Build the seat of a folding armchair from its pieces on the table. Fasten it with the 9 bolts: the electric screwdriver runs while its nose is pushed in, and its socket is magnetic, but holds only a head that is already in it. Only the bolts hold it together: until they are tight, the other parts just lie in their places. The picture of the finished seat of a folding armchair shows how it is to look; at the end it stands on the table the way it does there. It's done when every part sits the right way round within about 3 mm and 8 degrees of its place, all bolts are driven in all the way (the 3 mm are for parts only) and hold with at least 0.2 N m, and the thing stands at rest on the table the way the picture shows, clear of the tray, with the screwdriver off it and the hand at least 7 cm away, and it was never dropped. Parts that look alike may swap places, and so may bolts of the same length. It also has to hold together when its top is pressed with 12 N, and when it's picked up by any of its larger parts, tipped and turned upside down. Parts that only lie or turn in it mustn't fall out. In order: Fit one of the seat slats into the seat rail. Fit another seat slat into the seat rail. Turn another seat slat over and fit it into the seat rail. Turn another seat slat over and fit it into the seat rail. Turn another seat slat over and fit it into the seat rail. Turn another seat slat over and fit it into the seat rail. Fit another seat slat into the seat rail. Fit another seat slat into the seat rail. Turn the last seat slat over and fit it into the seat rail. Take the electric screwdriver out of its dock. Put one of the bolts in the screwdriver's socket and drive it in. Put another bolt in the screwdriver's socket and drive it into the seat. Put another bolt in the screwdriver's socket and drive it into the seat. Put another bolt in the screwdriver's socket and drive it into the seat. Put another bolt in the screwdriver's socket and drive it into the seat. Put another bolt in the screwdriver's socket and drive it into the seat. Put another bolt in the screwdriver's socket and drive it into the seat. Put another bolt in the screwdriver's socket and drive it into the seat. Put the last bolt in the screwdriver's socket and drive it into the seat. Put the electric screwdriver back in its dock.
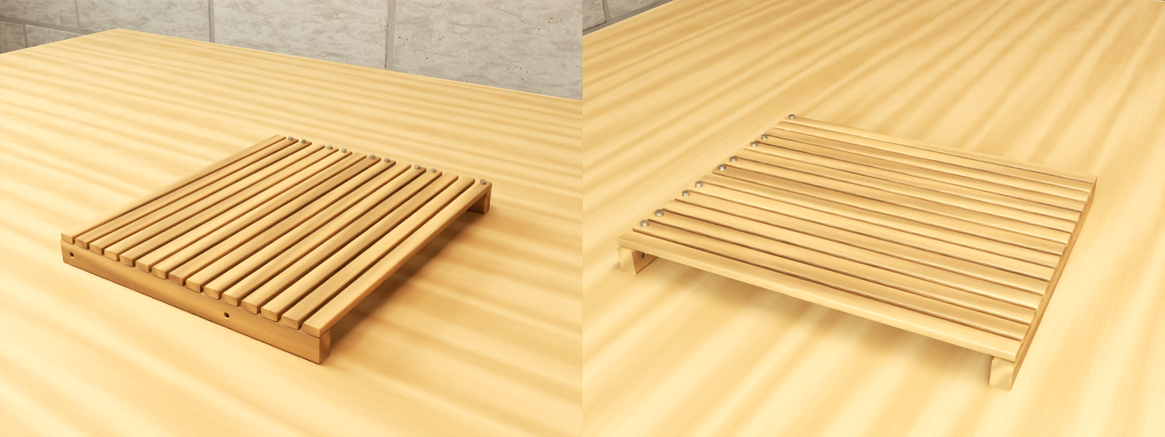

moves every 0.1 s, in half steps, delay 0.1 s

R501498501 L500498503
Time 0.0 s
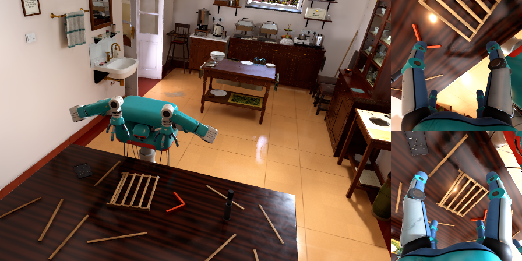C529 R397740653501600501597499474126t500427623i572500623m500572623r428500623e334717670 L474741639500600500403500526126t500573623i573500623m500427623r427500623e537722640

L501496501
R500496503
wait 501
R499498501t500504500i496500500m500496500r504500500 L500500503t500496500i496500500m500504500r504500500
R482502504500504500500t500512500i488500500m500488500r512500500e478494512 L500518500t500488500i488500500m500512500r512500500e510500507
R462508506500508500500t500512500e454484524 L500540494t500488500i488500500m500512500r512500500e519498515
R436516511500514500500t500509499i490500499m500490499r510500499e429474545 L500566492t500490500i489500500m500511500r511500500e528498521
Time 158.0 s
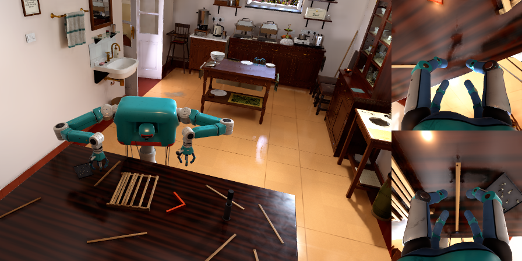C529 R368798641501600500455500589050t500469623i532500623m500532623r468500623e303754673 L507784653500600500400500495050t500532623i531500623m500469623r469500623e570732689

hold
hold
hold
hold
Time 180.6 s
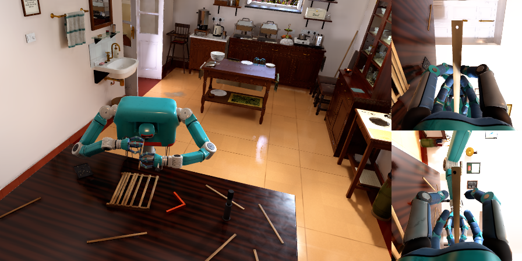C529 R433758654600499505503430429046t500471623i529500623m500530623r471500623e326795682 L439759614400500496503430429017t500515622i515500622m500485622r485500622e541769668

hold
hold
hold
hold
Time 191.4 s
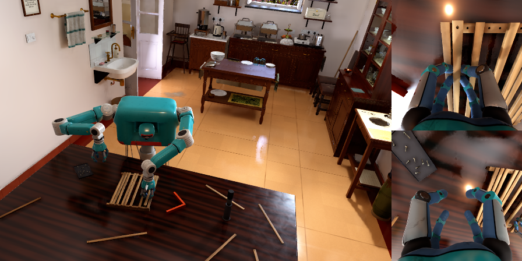C529 R369784645501600501574499433050t500468623i531500623m500531623r469500623e303744671 L452815600499600494424496435019t500517622i516500622m500484623r484500622e502738649

Li496498498r507498497
Li496498498r507498497
Li496498499r507498497
Li496498499r507498497
Li496498498r507498497
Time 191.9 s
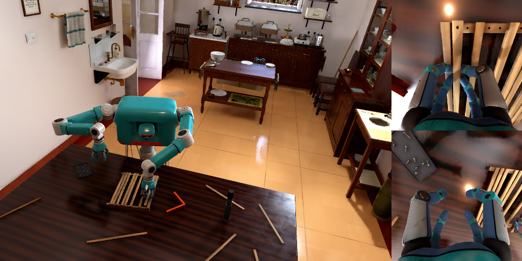C529 R369784645501600501574499433050t500468623i531500623m500531623r469500623e303744671 L452815600499600494424496435019t500517622i516500622m500484623r484500622e502738649

Li495498498r507498497
Li496498498r507498497
Li496498498r507498497
Li496498498r507498497
Li496498498r507498497
Li496498498r506498497
Li496498499r506498497
Li496498499r506498497
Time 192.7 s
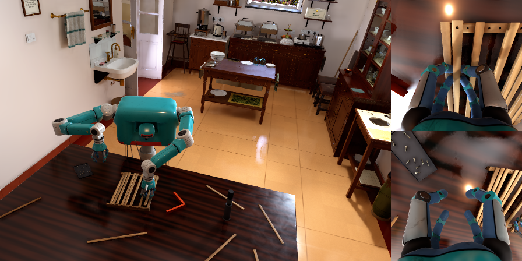C529 R369784645501600501574499433050t500468623i531500623m500531623r469500623e303744671 L452815600499600494424496435019t500517622i516500622m500484623r484500622e502738649

Li496498499m500506497r506498498
Li496498498r506498498
Li496498498r506498497
Li496498498r507498497
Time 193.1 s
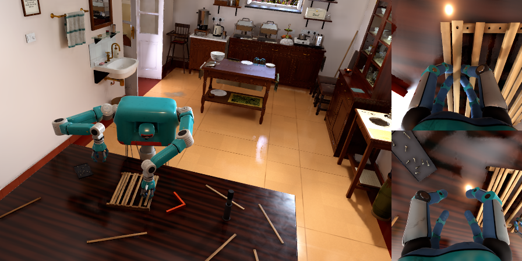C529 R369784645501600501574499433050t500468623i531500623m500531623r469500623e303744671 L452815600499600494424496435019t500517622i516500623m500484623r484500622e502738649

Li496498498r507498497
Li496498498r506498497
Li496498498r506498497
Li496498498r506498497
Li496498498r506498497
Li496498499r506498498
L499496501i496498499r506498498
L497496500i496498499r506498498
L497496500i496498498r507498497
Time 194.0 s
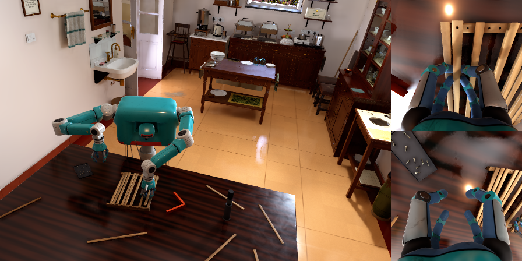C529 R370784645501600501574499433050t500468623i531500623m500531623r469500623e303744671 L451815600499600494424496435019t500517622i516500623m500484623r484500623e502738649

Li496498498r507498497
L500498503i496498498r506498497
L501498504i496498498r506498497
L500498506i496498498r506498497
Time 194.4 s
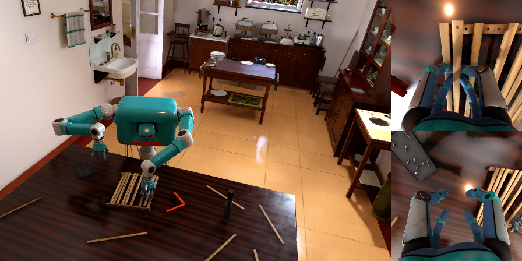C529 R370784645501600501574499433050t500468623i531500623m500531623r469500623e303744671 L451815599499600494424496435019t500517622i516500622m500484623r484500623e501738649

Li496498498m499506497r506498497
L497496503i496498499m499506497r506498498
L497496500t500498499i496500499m500504499
L499498499m500503499
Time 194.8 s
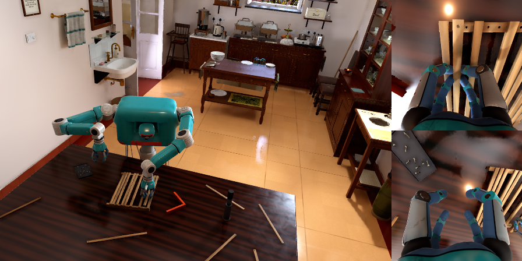C529 R370784646501600501574499433050t500468623i531500623m500531623r469500623e303744671 L451816600499600494424496435017t500516622i514500622m500486621r486500622e501738649

L503498497
Lm500504498
L504496499
L506496500r505500498
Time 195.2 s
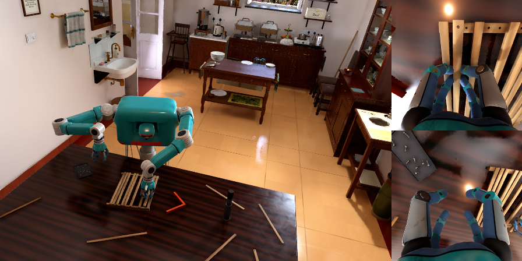C529 R370784646501600500574499433050t500468623i531500623m500531623r469500623e303744671 L451816600499600495424496435016t500516622i514500622m500486622r486500622e501738649

L506498503
hold
L500496503
hold
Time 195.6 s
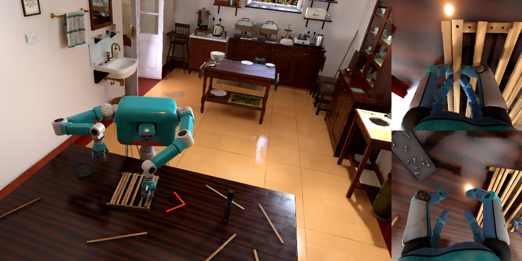C529 R369784645501600501574499433050t500468623i531500623m500531623r469500623e303744671 L452816599499600494425496435016t500516622i514500622m500486622r486500622e502738649

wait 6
Lm499503499
Lm499503499
Lm499503499
hold
Lm499503499
Lm499503499
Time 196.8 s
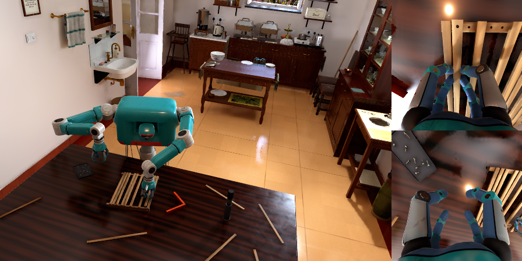C529 R370784645501600501574499433050t500468623i531500623m500531623r469500623e303744671 L452816600499600494425496435016t500516622i514500622m500486622r486500622e502738649

Li496500498m499503499
Lm499503498
Lm499503498
Lm499503498
Lt500499500m499503499
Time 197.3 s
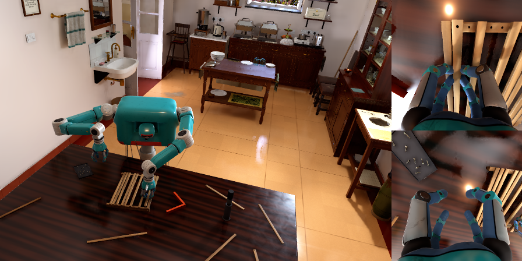C529 R369784645501600501574499433050t500468623i531500623m500531623r469500623e303744671 L452816600499600494425496435016t500516622i514500622m500486622r486500622e502738649

Lm499503499r505500497
Lm499503499
Lm499503498
Lm499503499r505500498
Lm499503499
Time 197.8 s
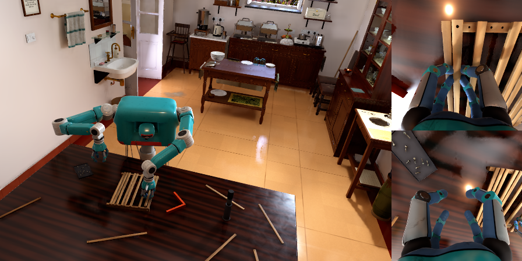C529 R369784645501600500574499433050t500468623i531500623m500531623r469500623e303744671 L452816600499600494425496435016t500516622i514500622m500486622r486500622e502738649

Lm499503499
Lm499503499
Lm499503499
Lm499503498
Lm499503498
Lm499503499
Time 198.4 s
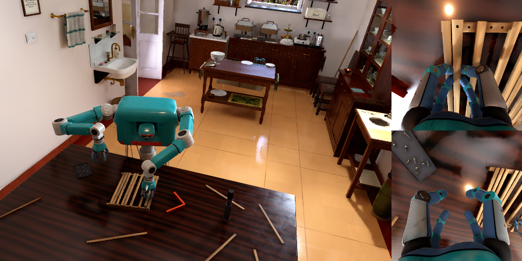C529 R369784645501600501574499433050t500468623i531500623m500531623r469500623e303744671 L452816600499600494425496435016t500516622i514500622m500486622r486500622e502738649

Lm499503499
Lm499503499
Lm499503499
Lm499503499
Lm499503498
Lm499503498
Lm499503499
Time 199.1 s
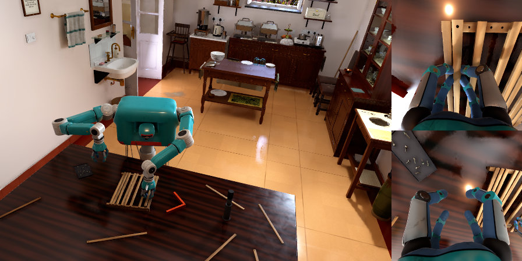C529 R369784645501600501574499433050t500468623i531500623m500531623r469500623e303744671 L452816600499600494425496435016t500516622i514500622m500486622r486500622e502738649

Lm499503499r506500497
Lm499503499
Lm499503499
Li498500499m499502499r504500498
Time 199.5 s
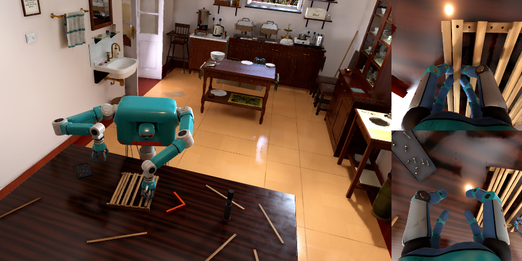C529 R369784646501600501574499433050t500468623i531500623m500531623r469500623e303744671 L452816600499600494425496435016t500516622i514500622m500486622r486500622e502738649

L500498503t500499500i499500500m500501500r501500500
Lt500501500i501500500m500499500r499500500
Lt500503500i502500500m500498500r498500500
Lt500503500i502500500m500497500r497500500
Li502500500
